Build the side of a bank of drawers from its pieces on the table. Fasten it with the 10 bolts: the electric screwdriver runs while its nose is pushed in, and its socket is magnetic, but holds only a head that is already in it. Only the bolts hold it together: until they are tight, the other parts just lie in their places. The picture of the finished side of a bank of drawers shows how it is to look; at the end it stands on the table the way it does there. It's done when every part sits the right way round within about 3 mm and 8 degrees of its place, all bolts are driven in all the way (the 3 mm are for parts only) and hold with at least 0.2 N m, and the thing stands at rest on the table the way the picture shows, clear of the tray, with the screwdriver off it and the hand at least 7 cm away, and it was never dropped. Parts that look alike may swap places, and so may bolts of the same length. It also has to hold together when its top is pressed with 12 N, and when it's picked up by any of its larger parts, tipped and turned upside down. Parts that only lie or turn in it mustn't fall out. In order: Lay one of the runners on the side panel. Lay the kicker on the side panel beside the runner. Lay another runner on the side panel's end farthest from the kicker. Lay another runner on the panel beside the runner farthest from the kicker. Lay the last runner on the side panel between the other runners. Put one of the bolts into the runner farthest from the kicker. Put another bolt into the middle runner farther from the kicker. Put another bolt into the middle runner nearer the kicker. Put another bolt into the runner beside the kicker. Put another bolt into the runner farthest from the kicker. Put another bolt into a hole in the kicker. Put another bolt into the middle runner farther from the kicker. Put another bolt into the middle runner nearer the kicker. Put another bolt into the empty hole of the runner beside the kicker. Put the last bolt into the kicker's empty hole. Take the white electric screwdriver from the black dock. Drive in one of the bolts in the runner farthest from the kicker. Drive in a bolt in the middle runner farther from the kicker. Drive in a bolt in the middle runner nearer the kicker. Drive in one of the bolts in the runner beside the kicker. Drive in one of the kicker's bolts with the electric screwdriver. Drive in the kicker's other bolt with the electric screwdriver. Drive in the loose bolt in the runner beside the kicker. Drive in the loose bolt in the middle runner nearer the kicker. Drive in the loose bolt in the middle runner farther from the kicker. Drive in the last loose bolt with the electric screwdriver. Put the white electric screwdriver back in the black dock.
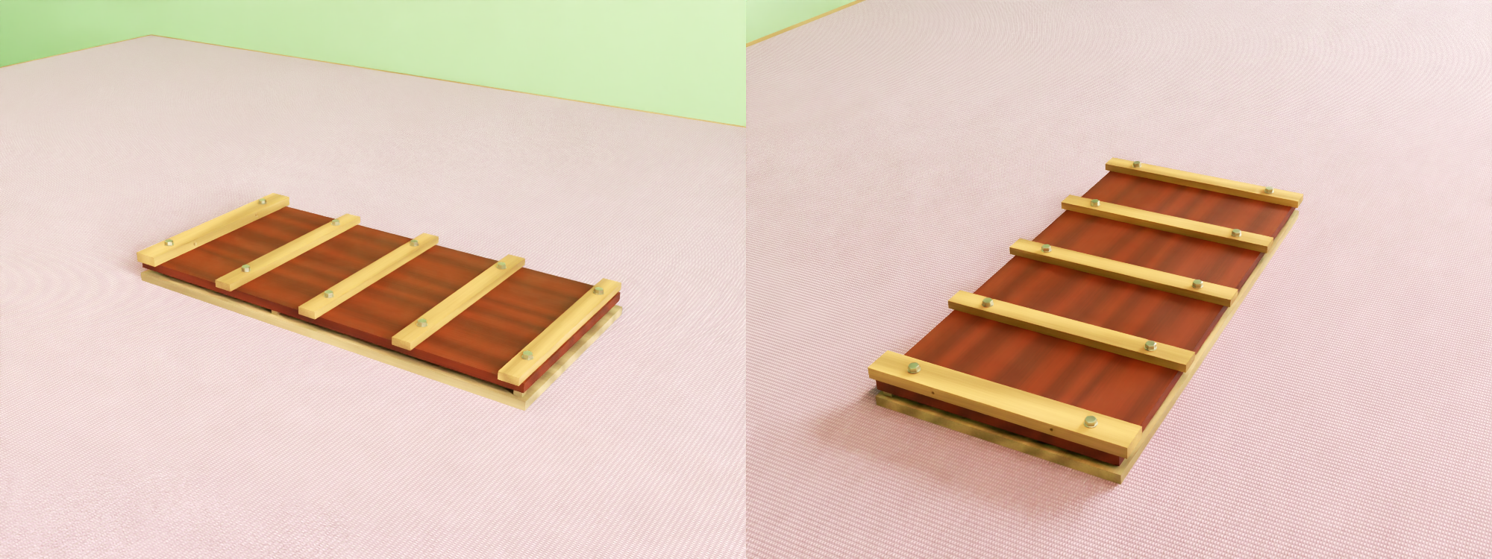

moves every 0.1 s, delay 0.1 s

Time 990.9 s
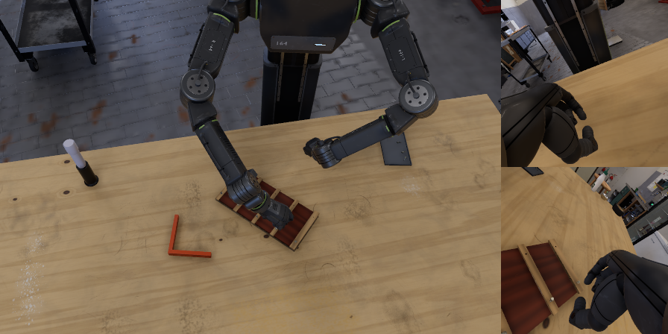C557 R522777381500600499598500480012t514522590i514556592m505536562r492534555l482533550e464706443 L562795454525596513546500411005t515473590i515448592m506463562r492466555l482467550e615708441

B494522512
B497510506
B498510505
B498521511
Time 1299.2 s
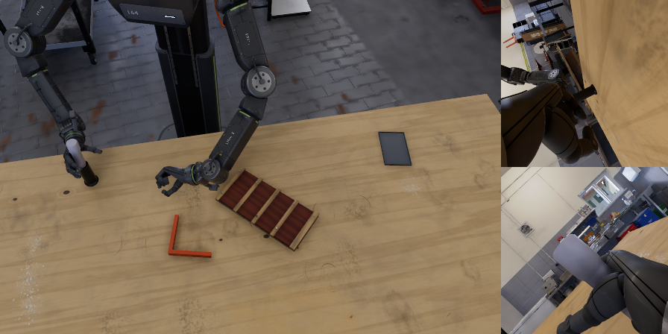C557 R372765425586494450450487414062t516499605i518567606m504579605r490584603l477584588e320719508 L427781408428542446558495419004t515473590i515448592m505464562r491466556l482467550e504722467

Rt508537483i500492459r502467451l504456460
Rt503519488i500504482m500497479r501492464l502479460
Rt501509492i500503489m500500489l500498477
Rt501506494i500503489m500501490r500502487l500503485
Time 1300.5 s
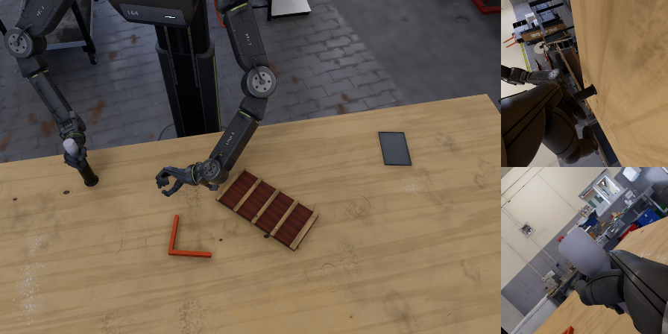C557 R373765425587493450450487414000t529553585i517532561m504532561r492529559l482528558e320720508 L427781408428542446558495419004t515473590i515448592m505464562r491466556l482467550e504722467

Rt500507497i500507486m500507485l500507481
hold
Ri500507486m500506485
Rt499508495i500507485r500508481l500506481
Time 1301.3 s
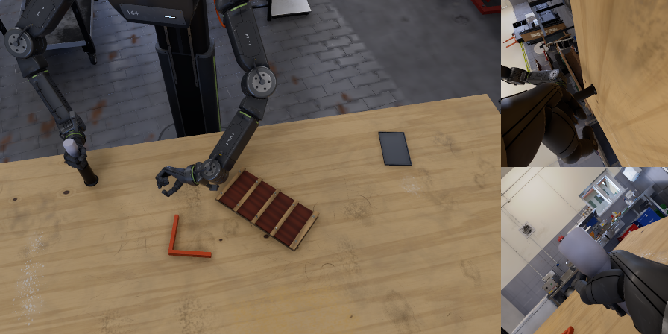C557 R373765425587493451450487414000t529553586i517532561m505532561r492527558l482525556e320720508 L427781408428542446558495419004t515473590i515448592m505464562r491466556l482467550e504722467

Rt499510494i501507484m500506484r499509481
Rt499510493m500506483r499509481
hold
Ri500507484r499509481
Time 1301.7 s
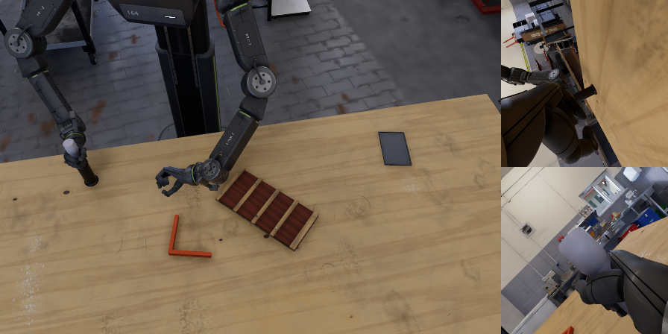C557 R373765425587493451450487414000t529554586i517532560m505531560r492526557l482525555e320720508 L427781408428542446558495419004t515473590i515448592m505464562r491466556l482467550e504722467

Rt499510493m500506483
hold
Rt499511493i501507483m501506482
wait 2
Ri500507483
Rm500507482
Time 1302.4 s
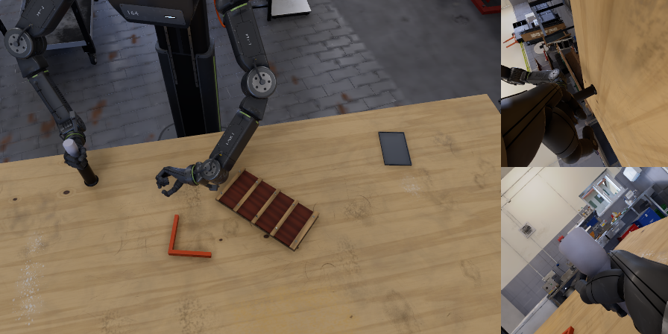C557 R373765425587493451450487414000t529554587i517531560m505531560r492526557l483525555e321720508 L427781408428542446558495419004t515473590i515448592m505464562r491466556l482467550e504722467

Rl500509481
hold
Ri501507482m500506481
hold
hold
Ri500507482
hold
Rm499507481r500510481
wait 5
Rm500507481r499510482
hold
Rl500509482
hold
Rr499510482
hold
hold
hold
hold
Rl499509482
hold
Rt498511492
Rm500507481
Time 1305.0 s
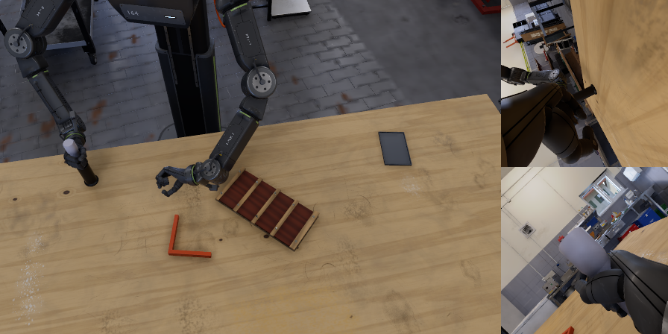C557 R373765425587493451450487414000t529554586i517531560m505530560r492525556l482524555e321720508 L427781408428542446558495419004t515473590i515448592m505464562r491466556l482467550e504722467

hold
Rr498510482
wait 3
R499496503t499510492
R499491503
R499484503r499510483
R500476502
R500469501t499510494l499509483
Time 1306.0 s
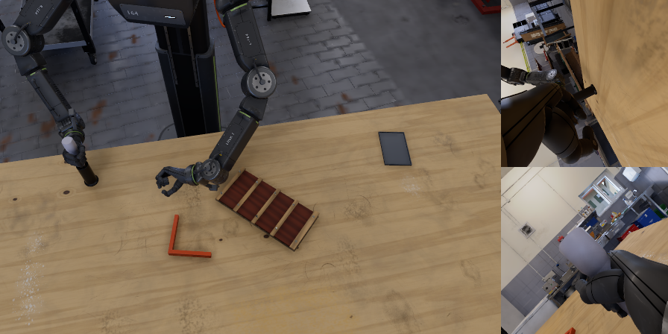C557 R372762425586493450450487414000t529554585i517531560m505530560r492525556l482524555e319718509 L427781408427542446558495419004t515473590i515448592m505464562r491466556l482467550e504722467

R500465501r500510483
R500461501i501507482
R501458500t499510493
R502459504e485480507
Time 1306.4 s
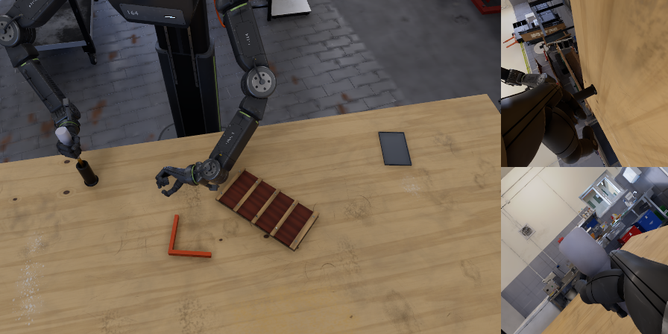C557 R372750425586494450449488415000t529554587i517531560m505530560r493525556l482524555e313713512 L427781408427542446558495419004t515473590i515448592m505464562r491466556l482467550e504722467

R504463509500500500500
R506476518500502500500
R508488527500503500500
R512503537499504500500r499510483
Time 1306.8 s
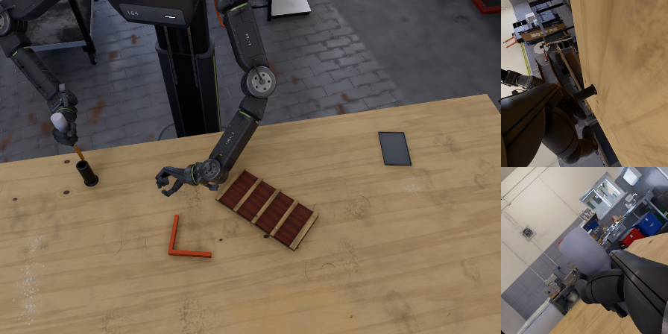C557 R373739429585494448448488415000t529554586i517531560m505530560r493525556l482524555e308707516 L427781408427542446558495419004t515473590i515448592m505464562r491466556l482467550e504722467

R516513544499505500500l500509483
R519521549499506500500
R520524552500506500500t498510494e507517514
R519524551500506500500i500507482
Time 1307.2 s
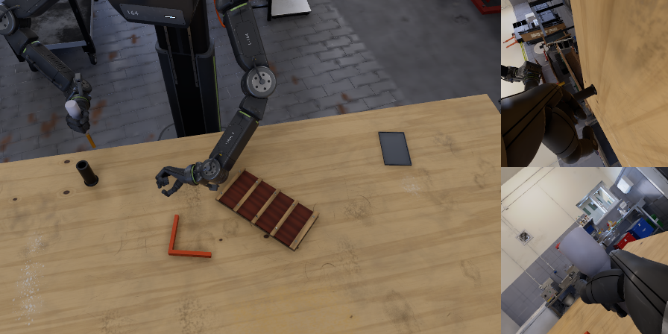C557 R379743444582493443442488419000t529554586i517531560m505530560r493525556l483524555e308709523 L427781408428542446558495419004t515473590i515448592m505464562r491466556l482467550e504722467

R517523547500505500500
R515519539500504500500
R512514530500503500500l499509483
R508508519t499510493
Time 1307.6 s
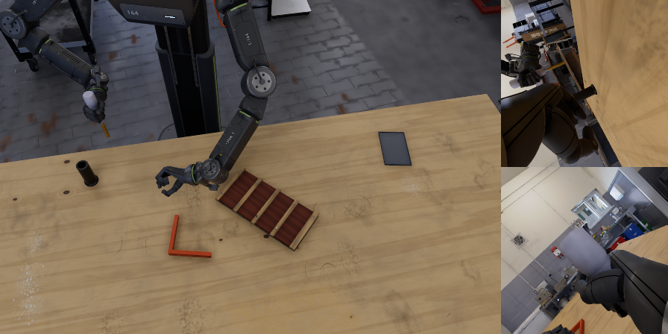C557 R384751460578494437437488423000t529553587i516531560m505530559r493525556l483524555e311715528 L427781408428542446558495419004t515473590i515448592m505464562r491466556l482467550e504722467

Rr498511484
R502500503500500501500
hold
hold
Ri501507482m501507482
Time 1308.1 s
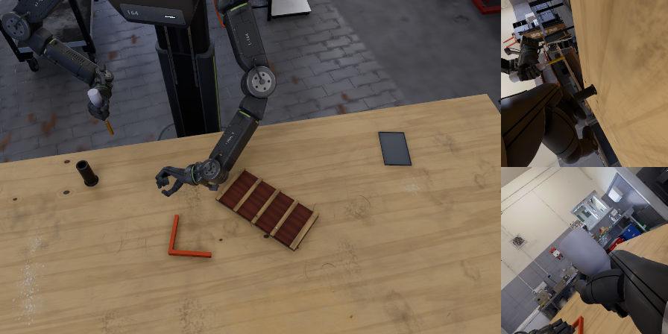C557 R385753463577494437436488424000t529553587i516531560m505530559r492525556l482524555e312718529 L427781408428542446558495419004t515473590i515448592m505464562r491466556l482467550e504722467

Rt499510493
hold
B500501501
Rm500507482 B501508504
B503521511
Rt499510493 B505535519
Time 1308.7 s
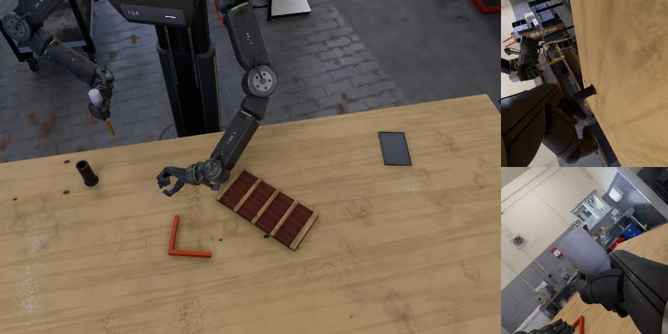C557 R387753462578493437437488423000t529554587i517531560m505530560r492525556l482524555e313717528 L429781408428543445559495419004t515473590i515448592m505464562r491466556l482467550e505722467

B506547526
Rr499511485 B507555530
B507558532
Rl500509484 B507556531
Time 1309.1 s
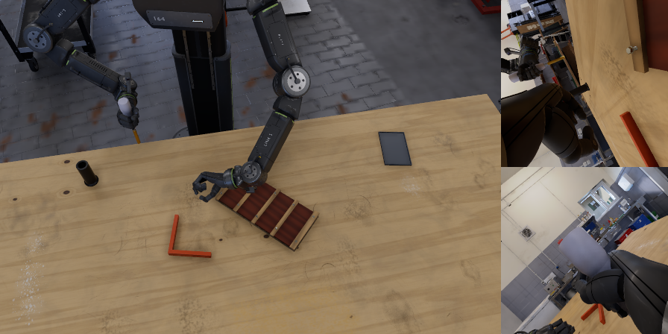C557 R415752453582494444443487419000t529554587i517531560m505530560r492525556l482524555e333718515 L462781402433542440565495424004t515473590i515448592m505464562r491466556l482467550e529722467

B506550527
B505540522
B504526515
B502512507
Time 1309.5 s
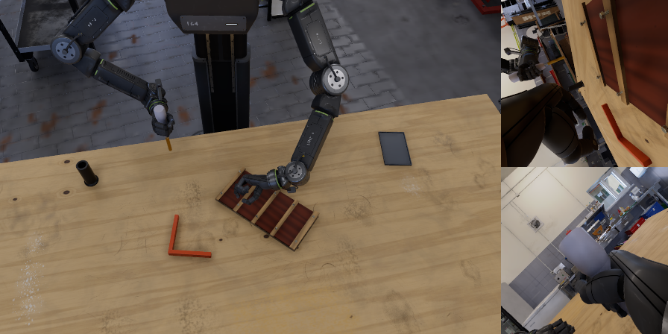C557 R442752447586494450450487415000t529554587i517531560m505530560r493525556l483524555e356717502 L492781400437542435570495429004t515473590i515448592m505464562r491466556l482467550e556722470

B503509505
R495500501m499507482 B506519511
B511534519
B514546526
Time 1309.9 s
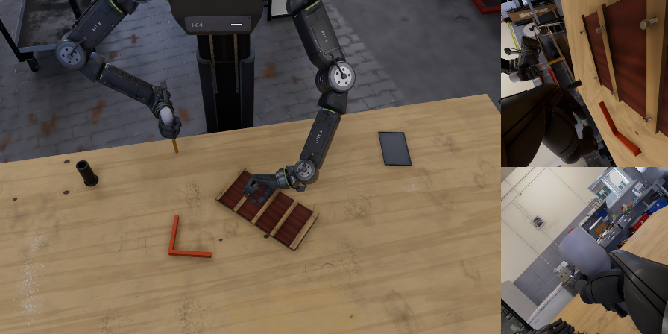C557 R448753445588493452452488413000t529554587i517531560m504530560r493525556l483524555e364717497 L499780399440543433572494431004t515473590i515448592m505464562r491466556l482467550e564722471

B517554531
B518557533
B517554531
Rm500507482l499509484 B514547527
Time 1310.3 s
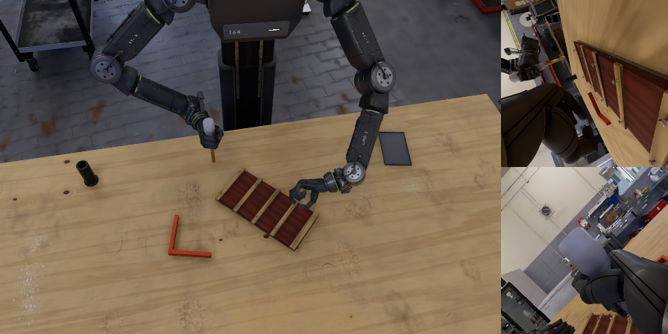C557 R483753436592494461460487409000t529554587i517531560m504530560r493525556l483524555e390718482 L538781395445542428578495438004t515473590i515448592m505464562r491466556l482467550e591722473

B511537521
B507524514
hold
hold
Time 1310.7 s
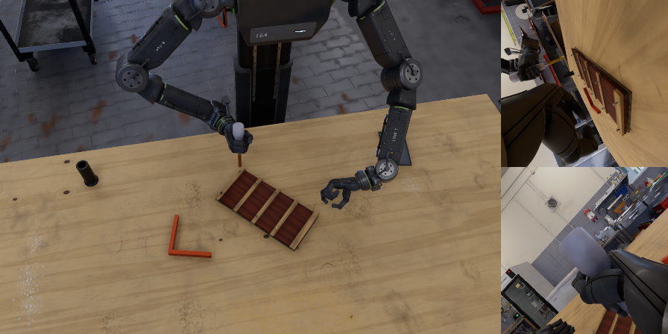C557 R502753433594494466465487407000t529554587i517531560m504530560r493525556l482524555e409717472 L559781395449542425582495442004t515473590i515448592m505464562r491466556l482467550e611722476

hold
Rt498510493
hold
hold
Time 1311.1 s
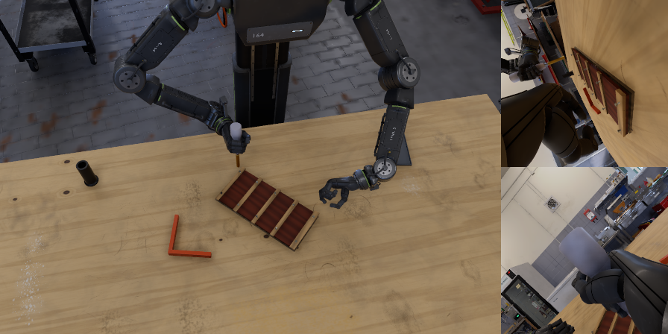C557 R500753433594493466465488407000t529554587i517531560m504530560r493525556l482524555e409717472 L557781395450542425582495442004t515473590i515448592m505464562r491466556l482467550e611722476

Rm501507483
hold
hold
Rt499510493
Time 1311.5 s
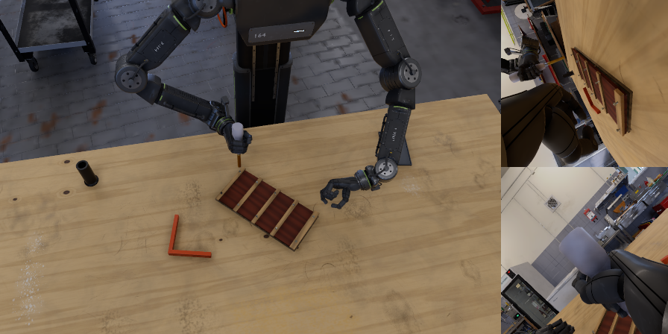C557 R501753433594494466465487407000t529554586i517531560m505530560r493525556l482524555e410717472 L558781395450542425582495442004t515473590i515448592m505464562r491466556l482467550e611722476

hold
Rl500509485
Rm500507483
hold
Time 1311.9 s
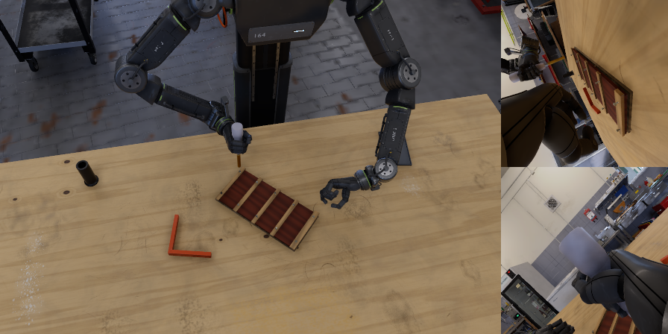C557 R501753433594494466465488407000t529554586i517531560m505530560r493525556l483524555e410717472 L558781395450542425582495442004t515473590i515448592m505464562r491466556l482467550e611722476

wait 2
R501500501
R502502502
R503505502r499511486
R503507502l499509485
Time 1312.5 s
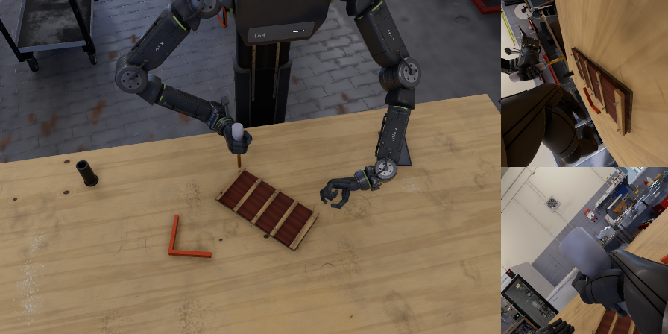C557 R501753433594494466465487407000t529554586i517531560m505530560r493525556l483524555e410718472 L558781395450542425582495442004t515473590i515448592m505464562r491466556l482467550e611722476

R503509502m499507483
R502509501
R501508501
R500505501r499511485
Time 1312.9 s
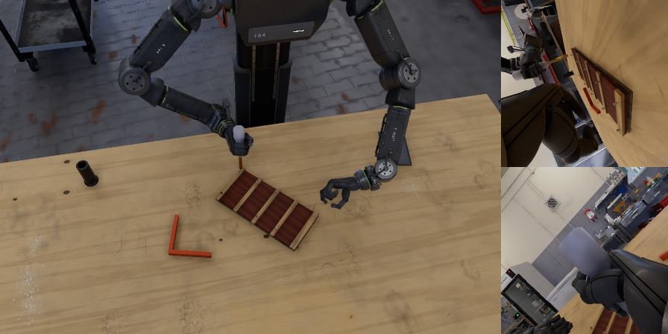C557 R502757433594493466465487407000t529554586i517531560m504530560r493526557l482524555e412720472 L558781395450542425582495442004t515473590i515448592m505464562r491466556l482467550e611722476

R500503501
hold
Rm500507483
Rl499509484
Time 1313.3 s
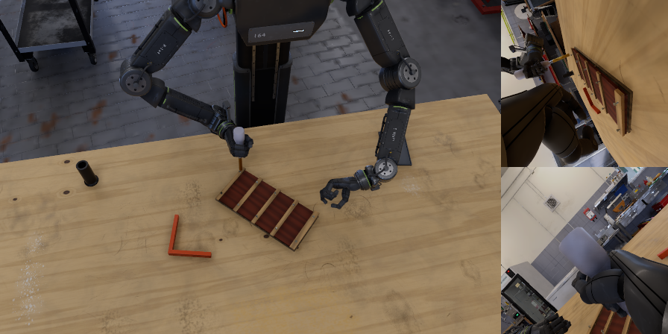C557 R502758433594494466465488407000t529554587i517531560m505530560r492525556l482524555e412721472 L558781395450542425582495442004t515473590i515448592m505464562r491466556l482467550e611722476

hold
hold
hold
Rt499510494
hold
hold
hold
Rm501507483
Rr498510485
hold
hold
hold
Rt498511492
Rm500507483
Rr499511484
hold
hold
hold
hold
hold
Rl500509484
Rm499507483
Rt499510493
hold
Rl499509484
hold
hold
hold
Rm500507483
hold
hold
hold
hold
hold
Rm501507483
hold
hold
hold
hold
hold
hold
Rm500507483
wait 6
Rm499508483l499509483
hold
hold
hold
hold
R499499500
R499500499
R498501498m500507483
R498501499i501507482
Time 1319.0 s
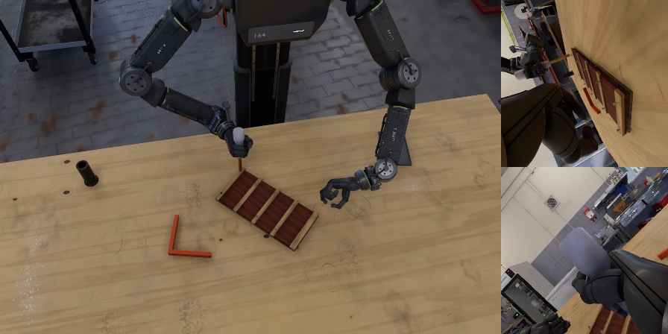C557 R501758433594494466465488407000t529554587i517531560m504530560r492525556l482524555e412721472 L558781395450542425582495442004t515473590i515448592m505464562r491466556l482467550e611722476

R498501500
Rl500509484
hold
Rm501508483
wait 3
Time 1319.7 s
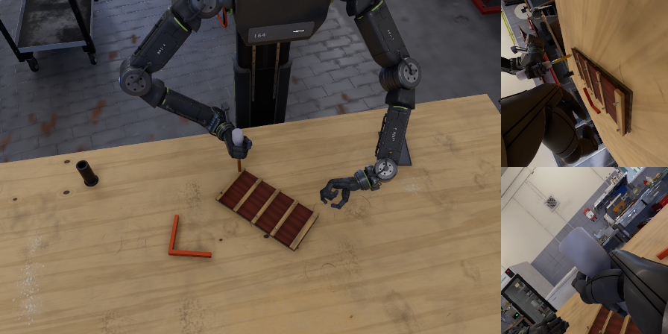C557 R501759432594494466465488407000t529554586i517531560m504530560r493525556l483524555e412721472 L558781395450542425582495442004t515473590i515448592m505464562r491466556l482467550e611722476

hold
hold
Rm500508483l499509484
hold
hold
Rr499511485
hold
hold
Rm499508483
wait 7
Rm500508483
hold
Rt499510493
Rl500509485
hold
hold
hold
hold
Rm501508483
hold
Rr498511485
Rl499509485
hold
hold
Rm500508483
hold
hold
hold
hold
Rm499508483
Ri500507482r499511485
hold
hold
hold
hold
Ri501507482
Rm500508483
R500500501
R500501501
R501502501
hold
R500501501m501508483
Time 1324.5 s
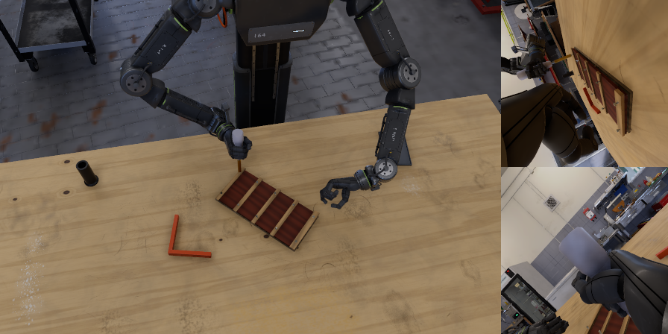C557 R501759432594494466465488407000t529554586i517531560m504530560r492525556l482524555e413721472 L558781395450542425582495442004t515473590i515448592m505464562r491466556l482467550e611722476

R500501501
R500501501500499501500
R500502501
hold
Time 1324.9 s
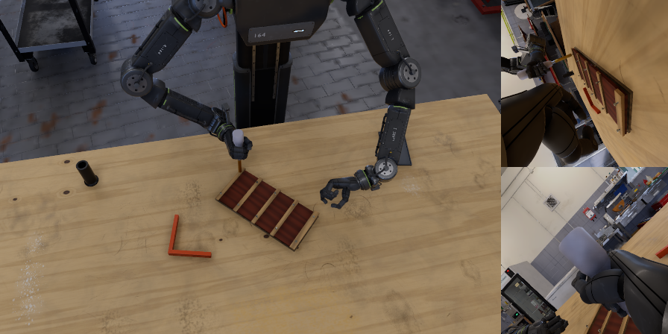C557 R501760432594494466466488407000t529554586i517531560m505530560r493525556l482524555e413721472 L558781395450542425582495442004t515473590i515448592m505464562r491466556l482467550e611722476

Rt499509494l499509484
R500502501m500507483
hold
hold
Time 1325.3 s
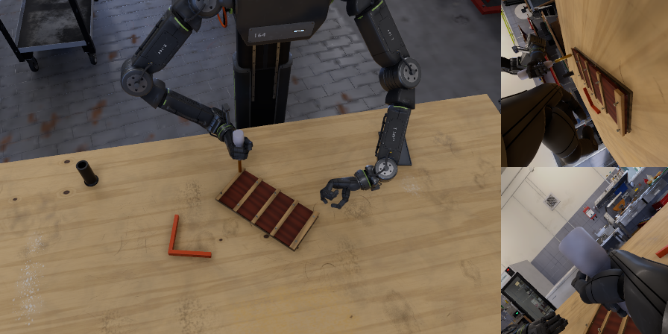C557 R501760432594494466466488407000t530554586i517531560m505530560r493525556l482524555e413721472 L558781395449542425582495442004t515473590i515448592m505464562r491466556l482467550e611722476

Rm499508483
R500502501
hold
hold
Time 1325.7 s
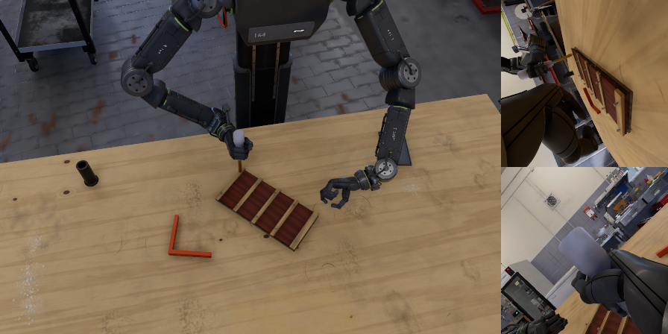C557 R502761432594495466466488407000t530554586i517531560m504530560r493525556l482524555e413721472 L558781395450542425582495442004t515473590i515448592m505464562r491466556l482467550e611722476

hold
hold
R500502502
hold
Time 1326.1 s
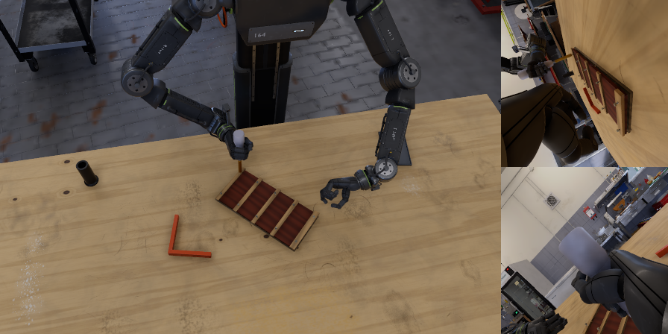C557 R502761432594495466466488407000t530554586i517531560m504530560r493525556l482524555e413722472 L558781395449542425582495442004t515473590i515448592m505464562r491466556l482467550e611722476

hold
hold
R499502501
hold
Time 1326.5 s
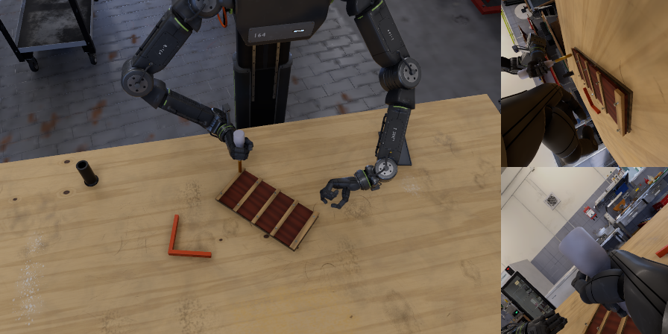C557 R502761433594495466466487407000t530554586i517531560m504530560r493525556l482524555e413722472 L558781395450542425582495442004t515473590i515448592m505464562r491466556l482467550e611722476

Rm500508483
hold
R499502501
hold
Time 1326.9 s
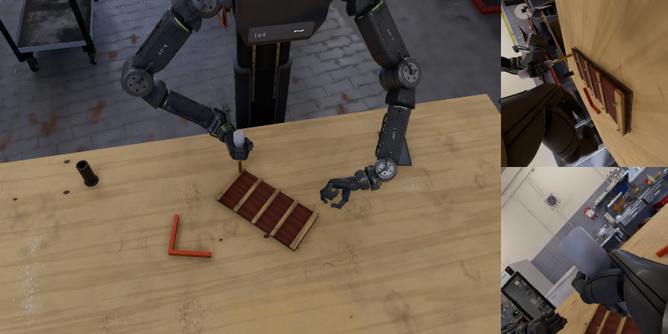C557 R502761432594495466466487407000t530554586i517531560m505530560r493525556l482524555e413722472 L558781395450542425582495442004t515473590i515448592m505464562r491466556l482467550e611722476

hold
hold
R499502501
hold
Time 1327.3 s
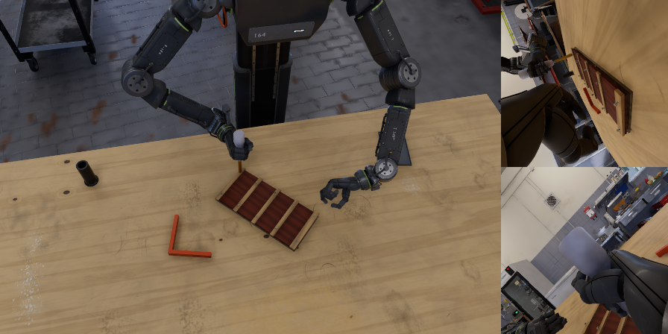C557 R502761432594495466466487407000t530554586i517531560m505530560r493525556l482524555e413722472 L558781395450542425582495442004t515473590i515448592m505464562r491466556l482467550e611722476

hold
hold
R499502501
hold
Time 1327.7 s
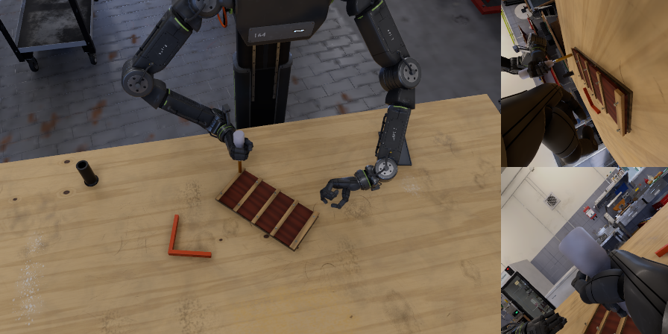C557 R502761432594495466466487407000t530554586i517531560m505530560r493525556l482524555e413722472 L558781395450542425582495442004t515473590i515448592m505464562r491466556l482467550e611722476

hold
R500502501
hold
hold
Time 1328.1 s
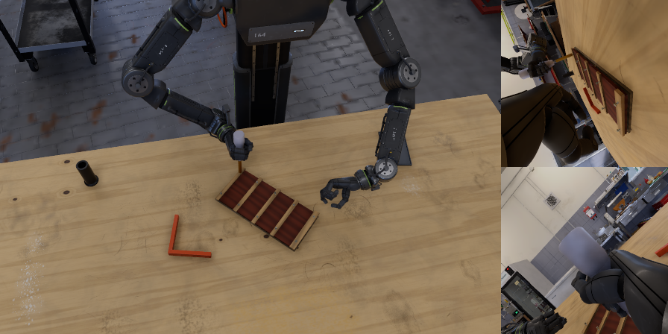C557 R502762432594495466466487407000t530554586i517531560m505530560r493525556l482524555e413722472 L558781395450542425582495442004t515473590i515448592m505464562r491466556l482467550e611722476

R499502501
hold
hold
hold
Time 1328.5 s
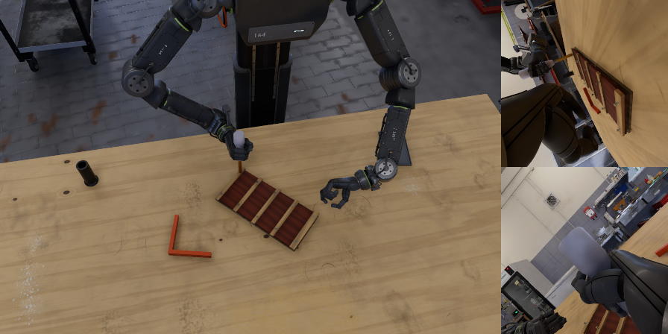C557 R502762432594495466466487407000t530554586i517531560m505530560r493525556l482524555e414722472 L558781395449542425582495442004t515473590i515448592m505464562r491466556l482467550e611722476

hold
R499502502
hold
hold
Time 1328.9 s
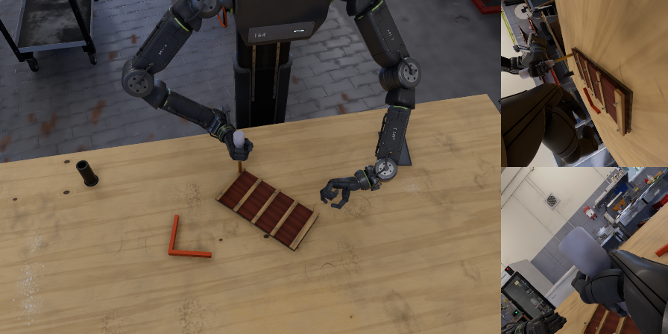C557 R502762433594495466466487407000t530554586i517531560m505530560r493525556l482524555e414722472 L558781395450542425582495442004t515473590i515448592m505464562r491466556l482467550e611722476

R499502501
hold
hold
R499502501
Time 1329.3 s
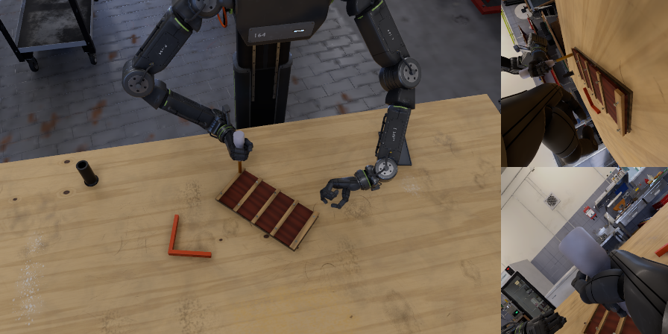C557 R502762433594495467466487407000t530554586i517531560m505530560r493525556l482524555e414722472 L558781395449542425582495442004t515473590i515448592m505464562r491466556l482467550e611722476

R500503501l500509484
hold
R499502501
Rm500508483
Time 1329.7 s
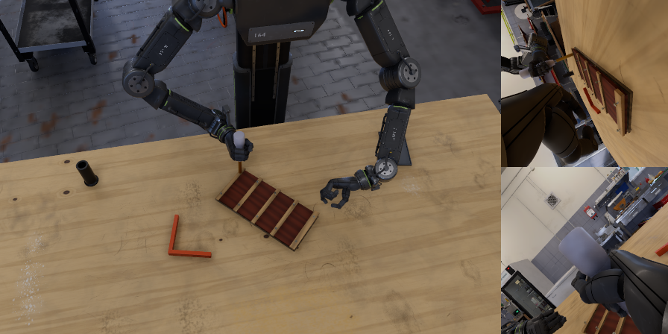C557 R502762433594495467467487407000t530554586i517531560m505530560r493525556l483524555e414722472 L558781395450542425582495442004t515473590i515448592m505464562r491466556l482467550e611722476

hold
hold
hold
Rl499509485
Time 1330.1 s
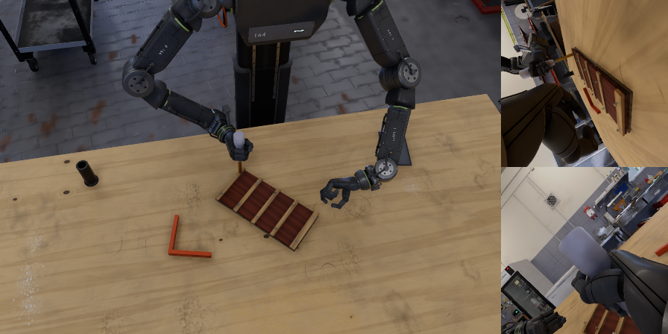C557 R502762432594495467466487407000t530554586i517531560m505530560r493525556l483524555e414722472 L558781395449542425582495442004t515473590i515448592m505464562r491466556l482467550e611722476

hold
Re507533603
hold
Rr498511485
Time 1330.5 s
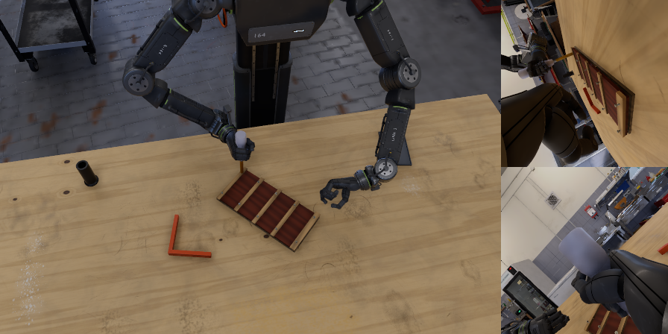C557 R505761433595492469468488406000t530554586i517530560m505530560r493525556l482524555e414724475 L558781395449542425582495442004t515473590i515448592m505464562r491466556l482467550e611722476

hold
R488504501
Ri501508484
R494500497503501501500
